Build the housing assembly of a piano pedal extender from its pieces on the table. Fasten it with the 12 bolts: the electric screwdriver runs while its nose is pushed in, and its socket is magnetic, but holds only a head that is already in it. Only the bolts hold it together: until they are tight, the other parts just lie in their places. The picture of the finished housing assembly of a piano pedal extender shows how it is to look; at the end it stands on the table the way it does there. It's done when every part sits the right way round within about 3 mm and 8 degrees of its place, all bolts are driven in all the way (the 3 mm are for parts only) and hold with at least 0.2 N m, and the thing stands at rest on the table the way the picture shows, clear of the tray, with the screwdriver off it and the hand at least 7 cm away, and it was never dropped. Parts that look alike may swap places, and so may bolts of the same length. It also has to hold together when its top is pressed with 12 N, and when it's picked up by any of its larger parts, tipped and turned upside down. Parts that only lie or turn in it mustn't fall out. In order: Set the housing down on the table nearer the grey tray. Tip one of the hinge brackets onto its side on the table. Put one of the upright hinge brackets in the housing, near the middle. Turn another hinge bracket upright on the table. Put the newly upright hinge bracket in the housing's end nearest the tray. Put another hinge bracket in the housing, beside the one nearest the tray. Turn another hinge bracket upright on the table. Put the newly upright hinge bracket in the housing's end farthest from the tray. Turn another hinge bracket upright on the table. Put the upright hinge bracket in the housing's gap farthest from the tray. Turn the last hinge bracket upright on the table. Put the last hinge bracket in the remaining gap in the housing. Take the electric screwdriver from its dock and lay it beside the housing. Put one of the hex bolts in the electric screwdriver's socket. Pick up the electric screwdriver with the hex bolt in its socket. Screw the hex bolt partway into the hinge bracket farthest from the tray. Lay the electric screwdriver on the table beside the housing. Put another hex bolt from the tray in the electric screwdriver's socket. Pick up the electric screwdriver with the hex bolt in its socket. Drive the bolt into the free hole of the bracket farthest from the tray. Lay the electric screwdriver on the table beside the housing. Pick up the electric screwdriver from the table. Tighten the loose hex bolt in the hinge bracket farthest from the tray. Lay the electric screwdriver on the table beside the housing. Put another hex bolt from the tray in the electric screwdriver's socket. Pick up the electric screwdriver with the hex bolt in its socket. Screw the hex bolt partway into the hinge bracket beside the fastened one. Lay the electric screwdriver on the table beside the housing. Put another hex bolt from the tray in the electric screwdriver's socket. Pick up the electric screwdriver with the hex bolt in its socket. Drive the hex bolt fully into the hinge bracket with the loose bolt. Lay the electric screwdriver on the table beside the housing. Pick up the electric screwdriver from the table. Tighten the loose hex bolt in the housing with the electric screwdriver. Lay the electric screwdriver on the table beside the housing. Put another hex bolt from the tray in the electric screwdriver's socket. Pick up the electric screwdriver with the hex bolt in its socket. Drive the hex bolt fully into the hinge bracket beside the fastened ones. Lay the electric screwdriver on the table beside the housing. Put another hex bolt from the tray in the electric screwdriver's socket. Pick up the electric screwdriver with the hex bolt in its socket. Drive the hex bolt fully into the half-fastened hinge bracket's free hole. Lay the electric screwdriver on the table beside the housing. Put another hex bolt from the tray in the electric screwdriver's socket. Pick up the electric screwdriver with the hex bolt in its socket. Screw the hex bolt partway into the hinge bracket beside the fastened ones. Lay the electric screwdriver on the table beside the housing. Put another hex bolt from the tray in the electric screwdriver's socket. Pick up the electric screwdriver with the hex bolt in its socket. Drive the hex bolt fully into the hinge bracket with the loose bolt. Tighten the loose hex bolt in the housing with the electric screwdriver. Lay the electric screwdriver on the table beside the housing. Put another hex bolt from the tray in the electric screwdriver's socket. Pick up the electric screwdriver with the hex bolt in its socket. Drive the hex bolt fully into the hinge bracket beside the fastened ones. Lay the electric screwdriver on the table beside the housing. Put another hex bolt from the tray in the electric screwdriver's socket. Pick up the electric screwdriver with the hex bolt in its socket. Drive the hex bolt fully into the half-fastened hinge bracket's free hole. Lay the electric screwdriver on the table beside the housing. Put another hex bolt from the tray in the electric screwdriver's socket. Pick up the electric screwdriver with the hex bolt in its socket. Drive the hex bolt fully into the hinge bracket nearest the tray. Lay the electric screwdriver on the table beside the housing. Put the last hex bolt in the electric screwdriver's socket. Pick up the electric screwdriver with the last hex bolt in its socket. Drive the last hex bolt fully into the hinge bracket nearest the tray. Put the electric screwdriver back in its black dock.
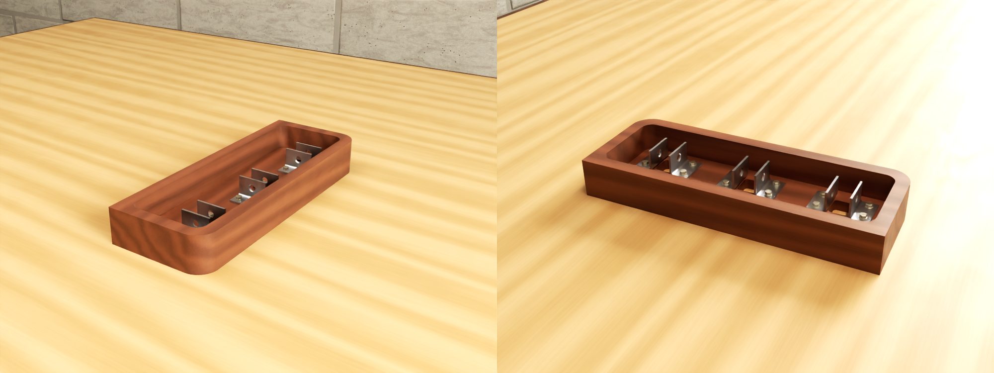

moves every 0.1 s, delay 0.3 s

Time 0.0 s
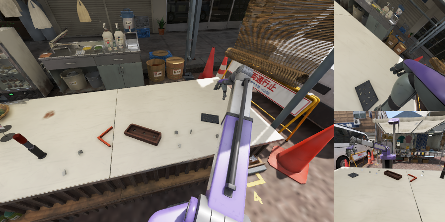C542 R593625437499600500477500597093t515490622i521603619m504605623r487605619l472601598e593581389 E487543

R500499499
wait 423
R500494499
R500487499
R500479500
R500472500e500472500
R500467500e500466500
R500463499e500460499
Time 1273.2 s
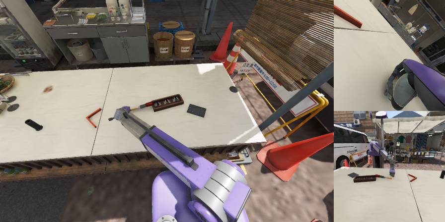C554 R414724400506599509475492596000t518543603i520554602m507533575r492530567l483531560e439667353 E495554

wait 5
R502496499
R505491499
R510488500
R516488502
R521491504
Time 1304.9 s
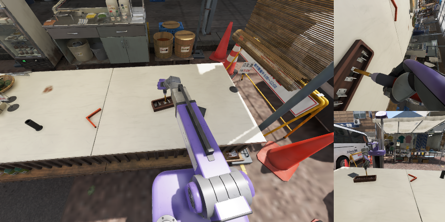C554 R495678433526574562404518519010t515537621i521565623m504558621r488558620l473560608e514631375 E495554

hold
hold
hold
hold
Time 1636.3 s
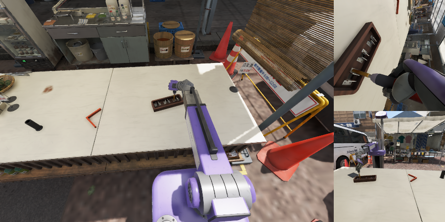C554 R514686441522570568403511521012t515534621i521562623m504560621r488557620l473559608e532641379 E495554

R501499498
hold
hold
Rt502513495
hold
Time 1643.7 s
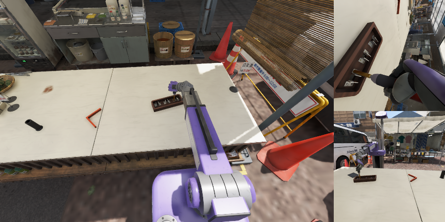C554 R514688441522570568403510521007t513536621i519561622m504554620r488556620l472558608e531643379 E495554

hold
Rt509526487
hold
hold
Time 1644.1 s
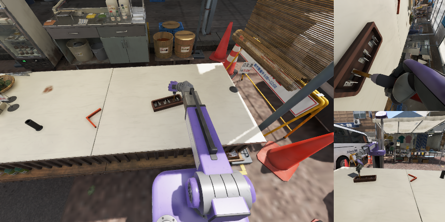C554 R514688442522569569403510521005t510538620i519561622m504554620r488556620l472558608e531643379 E495554

R500502499499500500500
hold
hold
hold
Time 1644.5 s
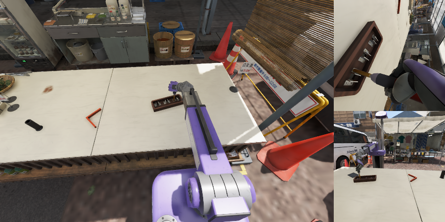C554 R514688442522569569403510521004t512538620i519561622m504554620r488556620l473558608e531643379 E495554

hold
Rt507525488m500501500
R500500499t506521491i502484495m500502501
R500499499t505517493i502486496m500503501
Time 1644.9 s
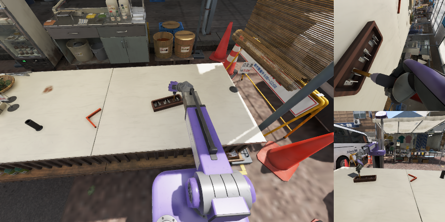C554 R514688442522569569403511521004t512538620i519561622m504554620r488556620l473558608e531643379 E495554

R500498500t505515494i501487496m500503501
R501498500t504514495i499488497
R499498502496500499500t504513495
R496499506493500496500i500489497m500501500
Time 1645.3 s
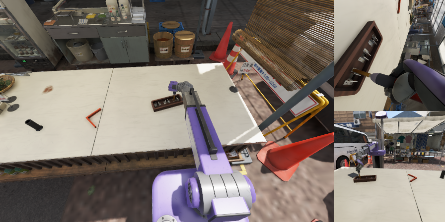C554 R514688442522569569403511521006t513537620i521561622m504555620r488556620l473558608e531643379 E495554

R492501511489500493500t504512496
R489502515486500491500i500490497
R488503517484500490500
R488505517484500490500t503512496
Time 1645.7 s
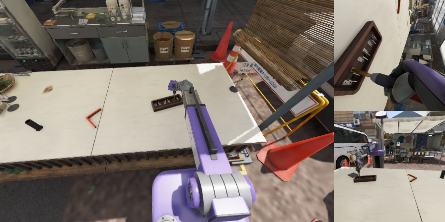C554 R513687443524570567403513521007t513537620i520561622m504557621r488556620l473558608e530641381 E495554

R489506516484500490500m500501501
R490507515485500491500
R492505512488501493500
R495504507491501495500i500491498
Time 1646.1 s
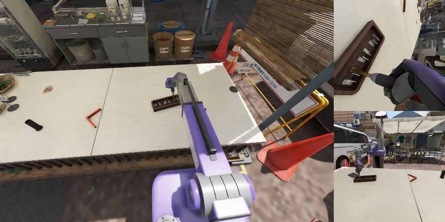C554 R509689449533578554405528517008t513537620i521561622m504558621r488556620l473558608e522637395 E495554

R498500502495500497500
R500497500t504512496
R501492498
R501488498i500490497
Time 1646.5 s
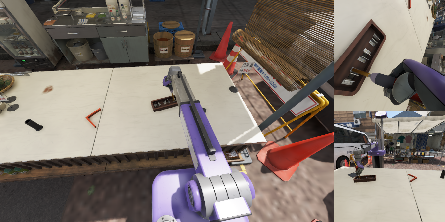C554 R506692453541581541409540512009t513536620i521561622m504559622r488556620l473558608e515635407 E495554

R500484498
R499483499t501511496
R495483498
R491484496
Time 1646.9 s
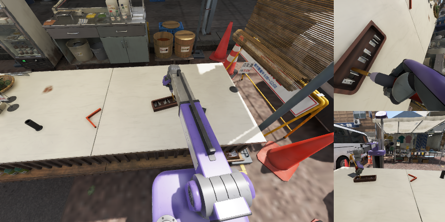C554 R506690453542582540409541511008t515537620i521561623m504559622r488556620l473558608e514633408 E495554

R491488496t500508497
R495493497
hold
hold
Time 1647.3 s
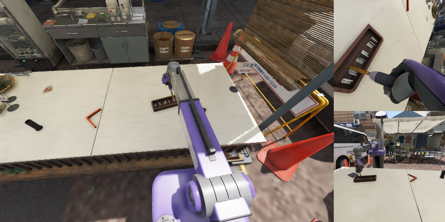C554 R504684453542582540409541511005t516540619i521560622m504559622r488556620l473558608e512629408 E495554

hold
hold
hold
hold
hold
Rt500508497
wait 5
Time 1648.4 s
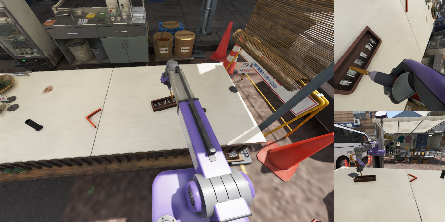C554 R503683452542582540409541511004t515540619i521559622m504559622r488556620l473558608e511627407 E495554

hold
hold
hold
hold
hold
hold
hold
hold
hold
Rt500508497
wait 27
Rt500508497
hold
hold
R501497499
R501488500499502501500t499507497
R501477502497503502500l501499500
R500463504496505503500
R497455505494507505500
R492453503493510506500
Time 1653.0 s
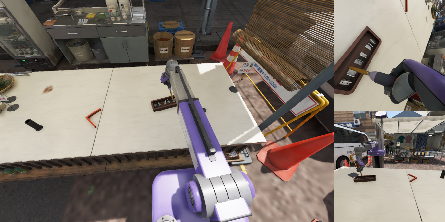C554 R503682452542582539409541511004t515540619i521559622m504559622r488556620l473558608e511627408 E495554

R487456500492511508500
R483462497491512509500l501500500
R480468494491513510500
R477476492491514511500
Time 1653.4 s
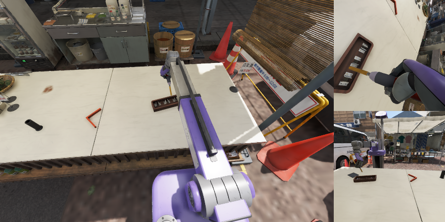C554 R501668454540587530408537516004t514540619i521559622m504559622r488556620l474557607e511613412 E495554

R475482491491515512500l500499500
R475489489491515512500
R475495487492515513500
R475501484493515513500l501500500
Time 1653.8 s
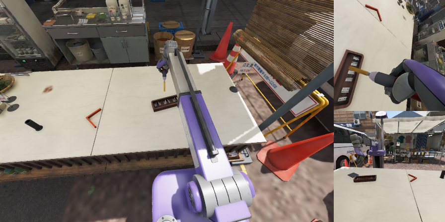C554 R494656451533594513408528528004t514540619i521559622m504559622r488556620l474557607e508603415 E495554

R475506482494515514500t501507498
R474512480494514514500
R474518479495514515500
R474523477496515515500
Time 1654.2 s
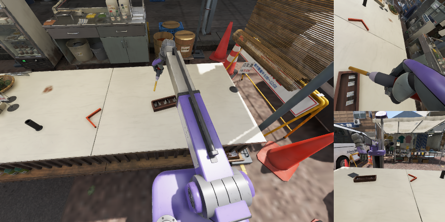C554 R483654446518598498412517543003t514540619i521559622m504559622r488556620l474557607e505602414 E495554

R474526474496515515500
R474530473497515515500l499500500
R476534473498515515500
R478538474499514514500
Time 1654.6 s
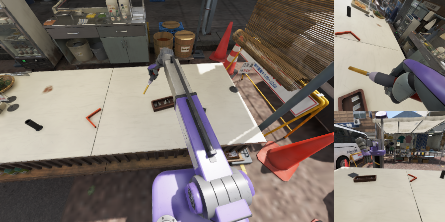C554 R472661439499599489419505559003t514540619i521559622m504559622r488556620l475557607e503611406 E495554

R479541474499513513500
R480546475500512512500t502507497l501500500
R483550477500511512500i499494499
R487553481501510511500
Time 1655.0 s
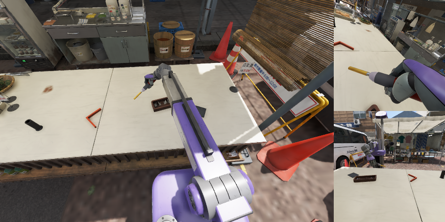C554 R462674429478597488433494574003t513540619i521558622m504559622r488556620l474557607e501627392 E495554

R491554484501509509500
R496550488501508507500i500492498
R499544490501506506500i500493498
R501534494501504504500
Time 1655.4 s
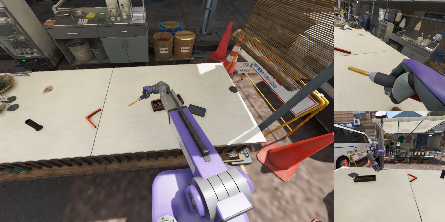C554 R454693421461592492446485583004t514540619i521559622m504559622r488556620l475557607e498647380 E495554

R502525496
R502514498500501501500l499500500
hold
R501499499t502509497
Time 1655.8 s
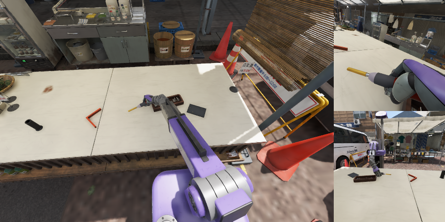C554 R452711417453588496455480587004t514539619i521558622m504559622r488556620l475557607e498665374 E495554

hold
Rl501500500
hold
hold
hold
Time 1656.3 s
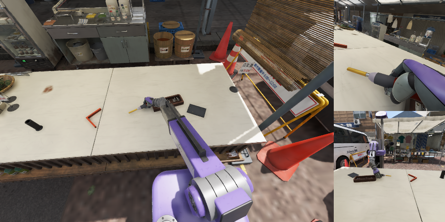C554 R452715417453588497456479587004t514540619i521558622m504559622r488556620l475557607e498668374 E495554

hold
hold
Rl499499500
hold
hold
Rt503509497l501500500
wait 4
Rl499500500
hold
hold
hold
R501499499500501500500l501500500
R499501499499504499500
R497504499499505499500
R497506499499504499500
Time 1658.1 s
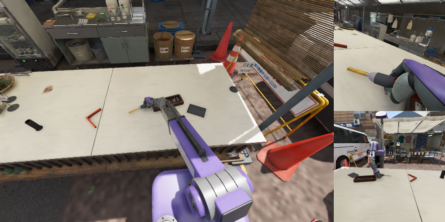C554 R452715417453588497456479587004t514540619i521558622m504559622r488556620l474557607e498668374 E495554

R500506499
R501505499
R501504499t501506498i500496499
Rt500501500i500499500
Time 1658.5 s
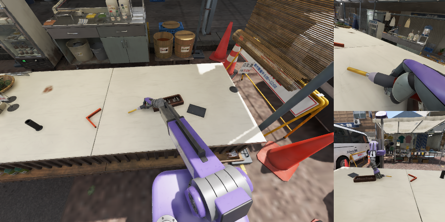C554 R451717417454589498460481589004t514540619i521558622m504559622r488556620l475557607e496669373 E495554

Rt500499500i500501500
Rm500501500r500501500l500501500
Rt501500499i500501500m500502500r500502500l500502500
Rt501500499i500501500
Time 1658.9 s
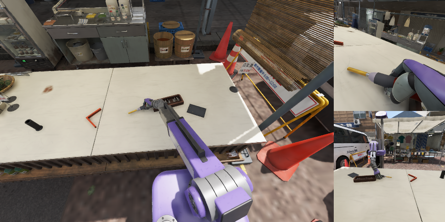C554 R451719417454589498460481590005t514539620i521559622m504559622r488556620l475557607e496671373 E495554

Rt501499499i500502500m500502500r500504500l500503500
Rm500501500
Rt501499500i500502500m500502500r500504500l500503500
Rt501493501i500507500m500506500r500507500l500508500
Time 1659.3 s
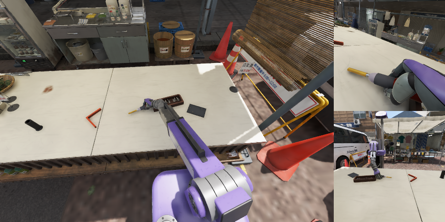C554 R451719417454589498460481590010t514536620i521561622m504560622r488557619l475559607e496671373 E495554

Rt501491502i500507501m500507501r500509500l499509500
Rt500492502m500506501r500508500l499507500
Rl498504500
Rt500498501l498503500
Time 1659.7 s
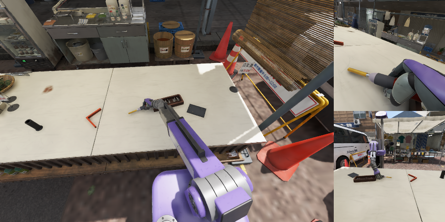C554 R451719417454589498460481590014t515534619i521564622m504563622r488562619l475563608e496671373 E495554

Rt500498501i500501500m500502501r500501500l499503500
Rt500495500i500505499m500505500r500505500l499506500
Rt500494500m500506500r500505500l500506499
Ri500505500
